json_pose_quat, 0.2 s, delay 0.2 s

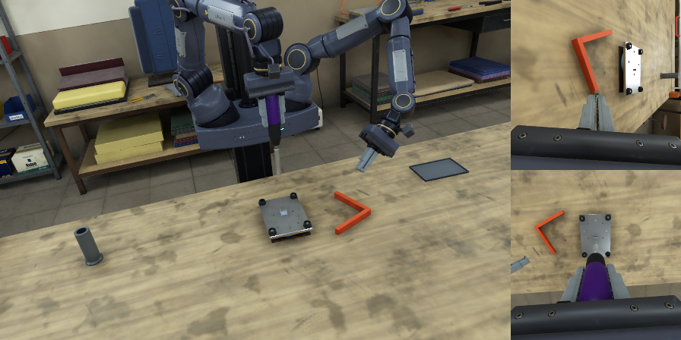R 547 -45 320, 1 0 -100, 0 -100 0, 32. L 494 223 88, 26 -72 -65, -14 -69 71, 3. Base. Camera 1398 -246 688, -85 14 -50, 23 97 -12
{"right": {"position": [0.547, -0.045, 0.320], "rotation": [0.001, -1.000, -0.001, -0.003], "gripper": 0.032}, "left": {"position": [0.494, 0.223, 0.088], "rotation": [0.393, 0.907, -0.012, 0.149], "gripper": 0.003}, "base": [0.000, 0.000, 0.000]}

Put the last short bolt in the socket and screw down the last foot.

{"right": {"position": [0.547, -0.045, 0.321], "rotation": [0.002, -1.000, -0.001, -0.003], "gripper": 0.000}, "left": {"position": [0.493, 0.191, 0.096], "rotation": [0.416, 0.869, -0.135, 0.231], "gripper": 0.000}}
